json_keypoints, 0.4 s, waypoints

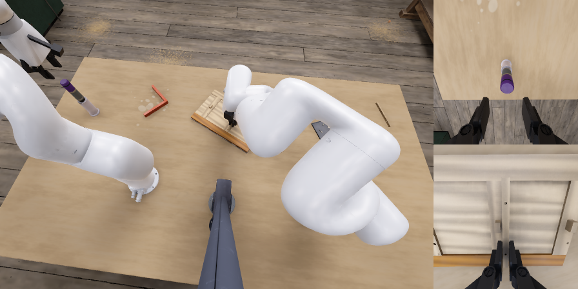R 345 -12 66, -1 0 -100, -48 -88 0, 9. L 358 660 275, 0 0 -100, -100 0 0, 50. Camera -100 7 785, 41 5 -91, 12 -99 0
{"right": {"points": [345.6, -11.5, 186.3, 351.5, 1.1, 66.2, 337.8, -24.3, 66.3]}, "left": {"points": [357.7, 659.3, 395.5, 322.5, 659.9, 275.5, 392.5, 659.8, 275.4]}}

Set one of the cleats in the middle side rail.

{"right": {"points": [346.9, -9.6, 172.3, 351.1, -0.5, 52.3, 341.8, -18.2, 52.3]}, "left": {"points": [357.7, 659.7, 395.4, 322.6, 660.0, 275.5, 392.6, 659.7, 275.4]}}
